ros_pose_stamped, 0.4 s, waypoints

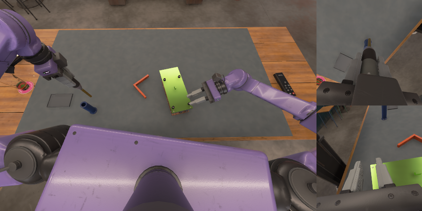R 358 -117 197, -33 81 -49, 93 38 0, 30. L 319 402 314, 0 0 -100, -87 -50 0, 33. Base. Camera 105 8 715, 36 5 -93, 14 -99 0
right_pose: {position: {x: 0.3582, y: -0.1169, z: 0.1971}, orientation: {x: -0.481, y: -0.715, z: -0.282, w: 0.422}}
right_gripper: {position: 0.0300}
left_pose: {position: {x: 0.3189, y: 0.4017, z: 0.3144}, orientation: {x: -0.866, y: 0.501, z: -0.002, w: 0.001}}
left_gripper: {position: 0.0335}
base: {forward: 0.0000, left: 0.0000, turn_left: 0.000}

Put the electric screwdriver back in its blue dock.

right_pose: {position: {x: 0.3582, y: -0.1171, z: 0.1969}, orientation: {x: -0.481, y: -0.715, z: -0.282, w: 0.422}}
left_pose: {position: {x: 0.2871, y: 0.4592, z: 0.2841}, orientation: {x: -0.866, y: 0.500, z: 0.003, w: 0.003}}
left_gripper: {position: 0.0235}
base: {forward: -0.0001, left: 0.0000, turn_left: 0.000}
